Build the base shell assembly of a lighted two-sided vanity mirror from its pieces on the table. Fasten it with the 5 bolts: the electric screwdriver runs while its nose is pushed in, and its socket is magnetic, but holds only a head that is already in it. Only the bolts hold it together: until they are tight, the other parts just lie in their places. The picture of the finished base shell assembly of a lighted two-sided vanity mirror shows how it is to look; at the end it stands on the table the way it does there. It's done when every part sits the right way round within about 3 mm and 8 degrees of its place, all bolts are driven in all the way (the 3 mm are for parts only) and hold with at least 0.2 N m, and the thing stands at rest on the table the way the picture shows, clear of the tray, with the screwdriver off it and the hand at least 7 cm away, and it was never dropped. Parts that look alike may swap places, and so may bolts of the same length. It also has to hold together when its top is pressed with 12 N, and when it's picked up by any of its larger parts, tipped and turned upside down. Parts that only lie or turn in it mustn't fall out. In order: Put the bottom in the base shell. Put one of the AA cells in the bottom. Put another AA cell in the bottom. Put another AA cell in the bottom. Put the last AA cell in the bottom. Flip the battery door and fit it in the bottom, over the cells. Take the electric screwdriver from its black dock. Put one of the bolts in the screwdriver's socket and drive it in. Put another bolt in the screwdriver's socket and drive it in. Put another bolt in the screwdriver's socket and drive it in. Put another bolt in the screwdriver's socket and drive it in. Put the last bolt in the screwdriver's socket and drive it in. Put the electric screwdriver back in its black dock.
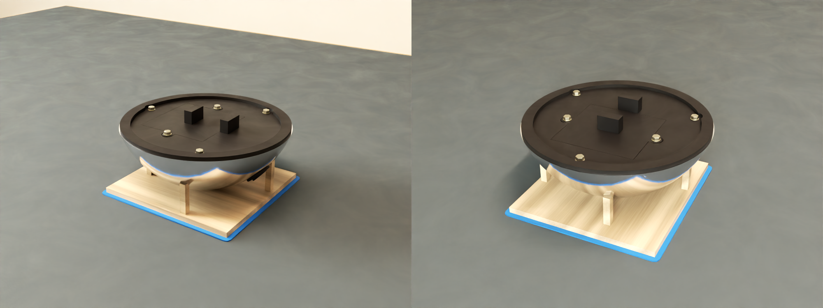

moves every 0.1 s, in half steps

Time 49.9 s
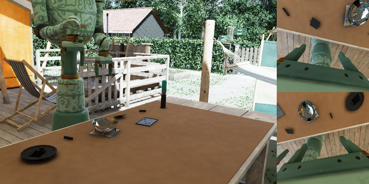C512 R414539598499600501439500421110e359492642 L448560660499600499439498421110e429492730

hold
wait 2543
B500498500
B500493500
B500485500
B500477500
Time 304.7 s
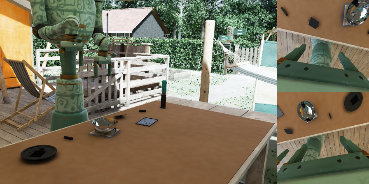C512 R412538595499600501439500421110e357492640 L446560658498600499439498421110e427492727

B500469500
B500462500
B500458500
B500455500
B500453500
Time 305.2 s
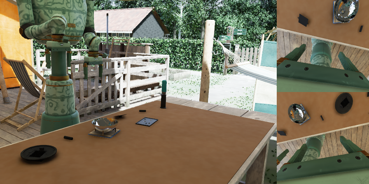C512 R399539578499600501439500421110e345492624 L433560640499600499439498421110e415492712

B500453500
B500456500
B500460500
B500466500
B500473500
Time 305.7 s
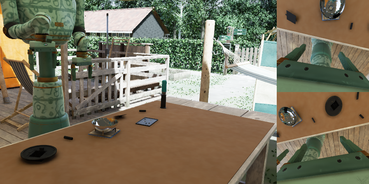C512 R386539561499600501439500421110e332492607 L420560624499600499439498421110e402492695

R503498505 B500481500
B500490500
hold
hold
hold
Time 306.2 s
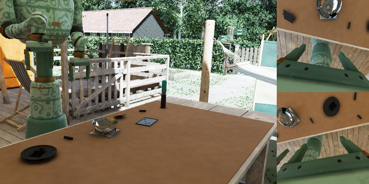C512 R384538559499600501439500421110e329492603 L418560621499600499439498421110e399492691

hold
hold
hold
hold
hold
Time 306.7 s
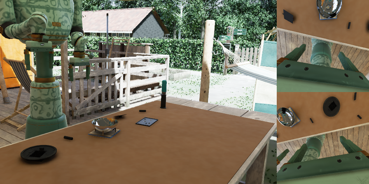C512 R384539559499600501439500421110e329492603 L418560621499600499439498421110e399492691

hold
hold
hold
hold
hold
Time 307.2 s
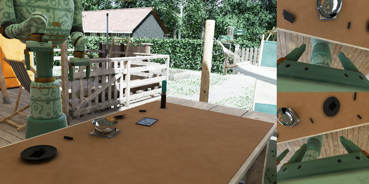C512 R384539559499600501439500421110e329492603 L418560621499600499439498421110e399492691

hold
hold
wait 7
R502500500500498500500
R504500499500492500500
R509498497500484498500
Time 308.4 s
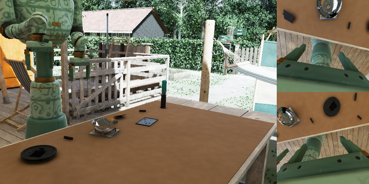C512 R385539559499600501441500419110e329492602 L418560621499600499439498421110e399492691

R511498496500474498500e502500490
R515498494498466498500
R519498493499458496500e503498482
R522498491499450496500
R524498492499442496500e505496472
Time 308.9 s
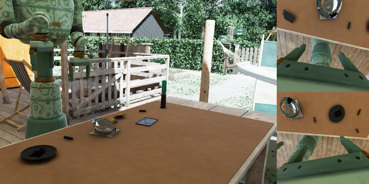C512 R389538557501600500471501404110e330491597 L418560621499600499439498421110e399491691

R524498490499436496500e505496470
R526498488499430496500e506496466
R525500486496424497500e504494462
R525500486496420497500e505492460
R523500484496416497500e503490458
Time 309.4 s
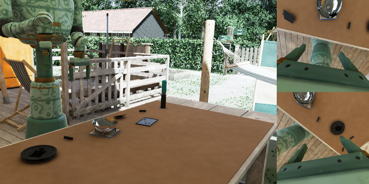C512 R395538553504600500535499406110e331490588 L418560621499600499439498421110e399492691

R521500481496412497500e503488458
R520498479494410497500
R516500478494410497500e501486456
R510502475496410497500
R509500473496408499500e503482458
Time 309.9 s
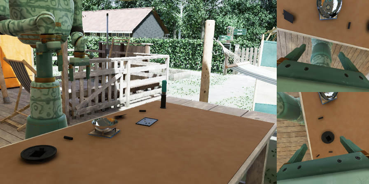C512 R399539546505600500592496461110e332486576 L418560621499600499439498421110e399492691

R505500468494408499500
R503500468496410499500
R500500465496414501500
R496498465496418501500
R494498464496422501500
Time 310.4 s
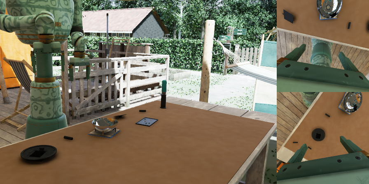C512 R401539537504600500592497538110e332480565 L418560621499600499439498421110e399491691

R492498464498426502500
R490498464498430502500
R487498465498434500500
R487498465498440502500
R487496467498448502500
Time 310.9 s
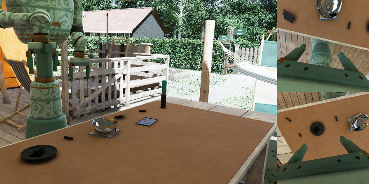C512 R399539527502600500553499585110e331475557 L418560621499600499439498421110e399491691

R488496472498454502500
R488496474500460502500
R489496478500466500500
R491496480500472500500e495486483
R494498485498478500500
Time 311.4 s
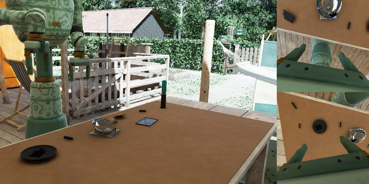C512 R396538521501600500520500598110e331471552 L418560621499600499439498421110e399491691

R495498491500486500500
R496498497500492500500
R498498498
hold
hold
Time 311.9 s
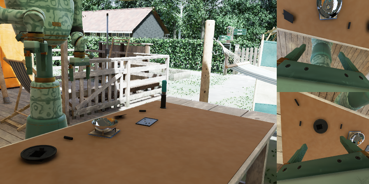C512 R396538520501600500513500599110e330471551 L418560621499600499439498421110e399491691

hold
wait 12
L502500502500502500500
L509504508500508500500
L524512516502518502500
L541522531501530504500e555498521
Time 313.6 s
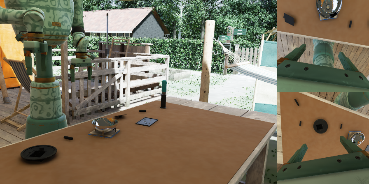C512 R396538520501600500513500599110e330471551 L421562623497600500432498427110e401491692

L563526547503540505500e580492533
L585528565505546505500e596484542
L606524580505550507500e606474548
L629516601505550509500e614460556
L649502618504548511500e619444562
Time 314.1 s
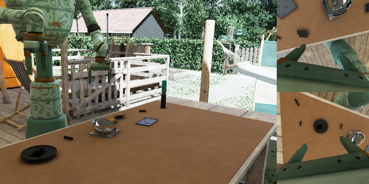C512 R396538520501600500513500599110e330471551 L447568643493600506408496461110e426486703

L661484630504540511500e615430566
L671466640503534507500e608418569
L671446642499528504500e594408570
L661430640496522501500e575406571
L648418636492514497500e558406568
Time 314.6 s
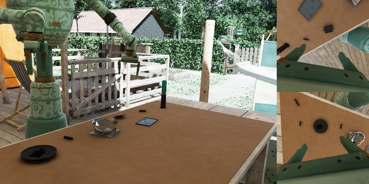C512 R396538520501600500513500599110e330471551 L490555679491599508401492487110e452465720

L629416625491510494500e542412564
L604420606491506492500e528426553
L581432586491504492500
L556446564493502493500e509456532
L532468538497500495500
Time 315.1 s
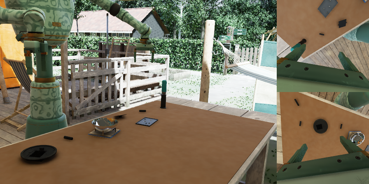C512 R396538520501600500513500599110e330471551 L513538702498600500400498492110e458447733

L513486516
L502496502500500498500
hold
L498500500
hold
hold
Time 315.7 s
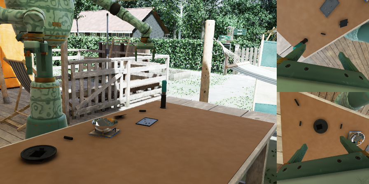C512 R396538520501600500513500599110e330471551 L514537703499600501400499492110e459446735

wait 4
R500502502 L500502500
R500508500e499502494 L500508500
R500518500e498512489 L500518500e498524502
R498528500e497524491 L500528500e496538501
R500538502e499534494 L498538500e496548501
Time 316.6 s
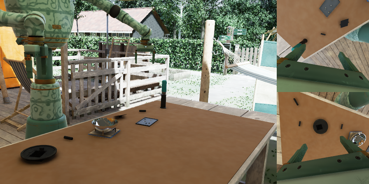C512 R396543520501600500513500599110e330473550 L514542703499600500400499492110e458450734

R500548500e499542492 L500548502e496556501
R498556500e499550492 L500556502e498562502
R498560500e497558491 L500560500e498568502
R500566500e498568489 L498568500e499576504
R500572500e496576487 L498572500e501580508
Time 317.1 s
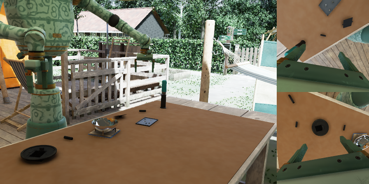C512 R396559520501600500513500599110e330485550 L514558703499600500400499492110e457467733

R500576502e493584483 L500574500e504584513
R500578502500500502500e490594476 L502578500e507588517
R502574500e487600469 L502576500e510590524
R500574498e484606465 L500576500e513592533
R502572498e479610458 L502572498e516592539
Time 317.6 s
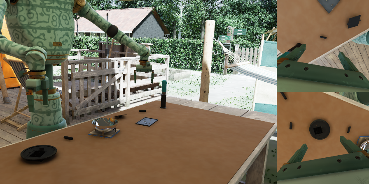C512 R395579520502600499513501599110e332499552 L513578703500600500400500492110e454486730

R502568498e476612451 L502568498e521590544
R504558499e474612447 L502560498e522588550
R502552498e471610444 L504554499e523584555
R502544498e469604442 L504546499e525576557
R502536498e471594441 L504536499e525568557
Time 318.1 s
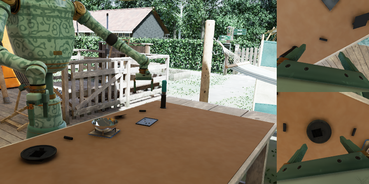C512 R395592520502600499513501599110e332512551 L513592703500600500400500492110e453500728

R502524498e471582442 L502526498e525558557
R502514498e475566445 L504514499e524544553
R504504499e480550452 Le521530546
Re484538461 Le518520536
Re488528472 Le514514527
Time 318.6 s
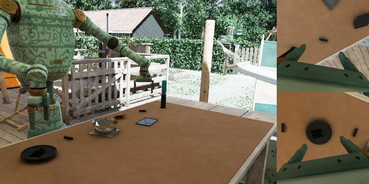C512 R396595520501600499513501599110e329520546 L514594703499600501400499492110e455507734

hold
hold
hold
R498502502
hold
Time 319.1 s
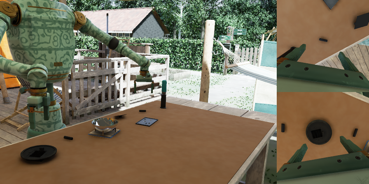C512 R396595520500600499513501599110e329522544 L514594703499600501400499492110e456508735

hold
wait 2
R500498500 L498498500
Re495508493 Le503504509
hold
Re493516491 Le502510511
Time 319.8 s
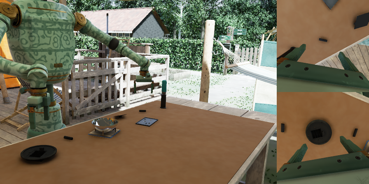C512 R396595520500600499513500599110e328523543 L514594703498600501400498492110e456509736

Re493516491
Re492522488
Re492520488
Re492522488 L500498500e504512515
R500498500e492524487 Le504514515
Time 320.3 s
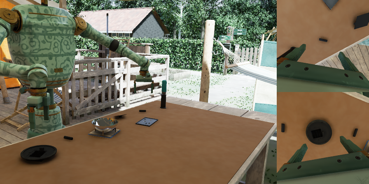C512 R396595520501600499513501599110e326528540 L514594703499600501400499492110e457511740

Re492526485 Le504516515
Re493528483 Le504516515
Re495528483 Le504516515
Re495528483 Le504516515
Re495528481 Le504516513
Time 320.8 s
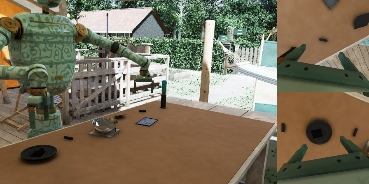C512 R396594520501600499513501599110e324535536 L514594703499600501400499492110e458515744

Re495526481 Le504516513
Re497526481 Le504516513
Re499526482 Le502516511
Re499524482
Re499522484
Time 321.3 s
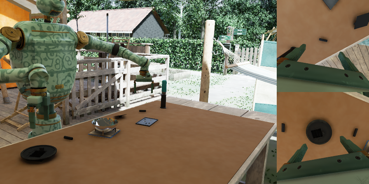C512 R396594520501600499513501599110e323542531 L514594703499600501400499492110e459519747

Re501522484
Re500518486
Re500518486
hold
R498502502e500514490 L500502500
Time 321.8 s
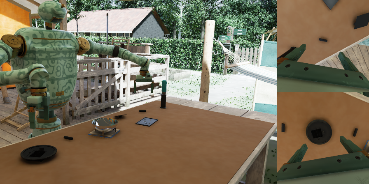C512 R396595520501600499513501599110e323546528 L514594703499600501400499492110e459522749

R500500500 L500500502
Re502514490
R500500498
L498504500
hold
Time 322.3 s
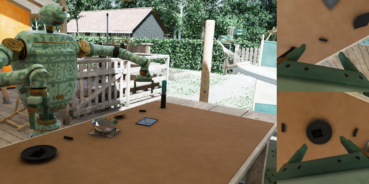C512 R396595519501600499513501599110e324548526 L514594703499600501400499492110e459523749

hold
hold
L500500500
hold
hold
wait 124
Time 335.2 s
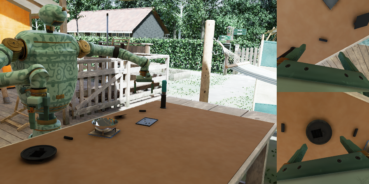C512 R396595519501600499513501599110e324549526 L514594703499600501400499492110e459524749

R500504502 L500506500
R500514502 L500520500
R498532500500500500460 L498540500500500500476
R498554500500500500460 L498562500
R500570502500500500460 L498580500500500500460
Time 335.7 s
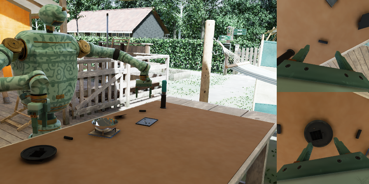C512 R396604520500600500513500599061e323552528 L514604703498600501400498492071e460527748

R500574500500500498460 L500586500500500500478
R500566500500500498462 L500576502
R498548500 L500552502
R498528502498500500500 L500530502
hold
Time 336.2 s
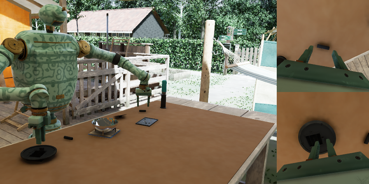C512 R396617520501600500513500599023e323559532 L514619703498600501400498492064e461537745

hold
L500498500
hold
R500500500
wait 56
R500504500
R500512500500500500496
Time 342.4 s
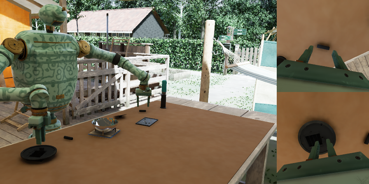C512 R396617520501600499513501599023e323559532 L514619703498600501400498492064e461537745

R502522500
R502528500500500500496
R502526500
R500522500
R498516502
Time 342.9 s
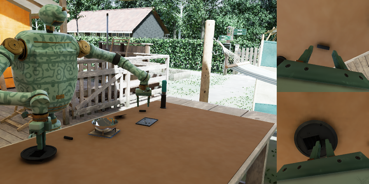C512 R396623520501600499513500599017e324562533 L514619703498600501400498492064e461537745

R498510502
hold
hold
R500498500500500500482
hold
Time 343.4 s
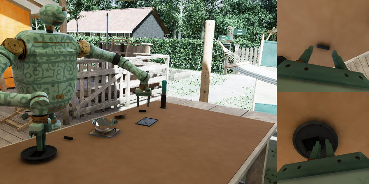C512 R396625520501600499513500599012e324562534 L514619703498600501400498492064e461537745

hold
hold
hold
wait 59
R498490500
R498478500
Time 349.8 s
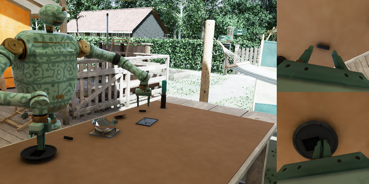C512 R396624520501600499513500599007e324562534 L514619703498600501400498492064e461537745

R498460502
R502446502
R513442504500506500500
R531446509500514500500
R554460519500524500500
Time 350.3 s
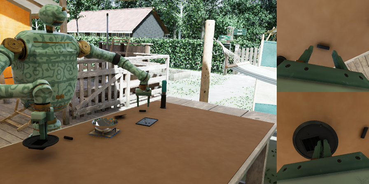C512 R400611521501600499520501598007e326557530 L514619703498600501400498492064e461537745

R573474526500532500500
R584482530500538500500e586510506
R590484531500542500500
R591488537500546500500
R590488545498546498500
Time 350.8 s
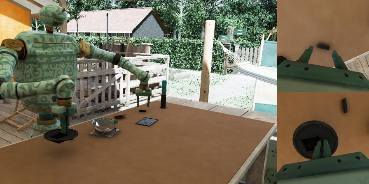C512 R422607529500600500554500584007e348558532 L514619703498600501400498492064e461537745

R585488551498548498500
R583486550500548498500
R580486556500550500500
R574486565498550500500
R569486572498552498500
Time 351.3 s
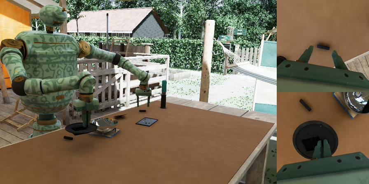C512 R443604544500600499585501552007e370555540 L514619703498600501400498492064e461537745

R564486576500552498500
R558488581500552498500
R551488585500552500500
R542490588500550500500
R538488591500550500500e546494552
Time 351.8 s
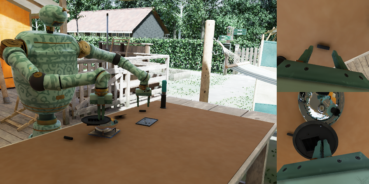C512 R456601566500600499600500508007e385551552 L514619703498600501400498492064e461537745

R531490592500550500500
R527490592500548500500
R522494585500544498500
R518500574500538498500
R510514550500526500500
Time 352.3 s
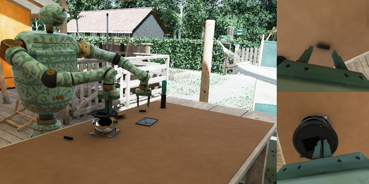C512 R463600588500600499595500469007e395550564 L514619703498600501400498492064e461537745

R505526529502514500500
R500528512502506500500
R497520504
R498510500
hold
